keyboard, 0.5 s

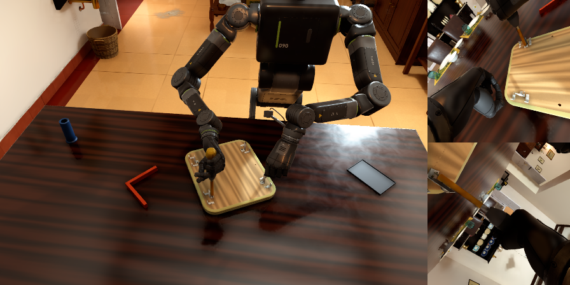R -49 757 650, -58 9 -81, 81 6 -58, 0, tips 12 53 118, 19 48 125, 5 37 118, -10 39 73, -22 37 70. L 195 844 740, 0 100 0, 59 0 81, 0, tips 18 -41 106, 20 -51 108, 7 -44 68, -10 -42 60, -21 -40 54. Base. Camera 943, -1 68 73, 100 1 0

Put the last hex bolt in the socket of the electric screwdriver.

R> d2 s2 thumb -1 0 0
